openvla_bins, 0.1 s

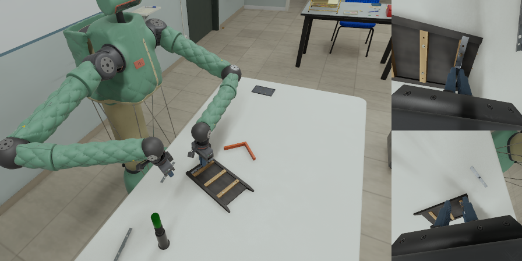R -118 179 1107, 21 54 82, -59 -60 55, 29. L 37 165 1279, 7 76 65, -64 -47 61, 7. Camera 1011, -8 -76 -65

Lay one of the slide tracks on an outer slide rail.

117 142 121 122 119 122 67 128 128 128 128 128 128 0
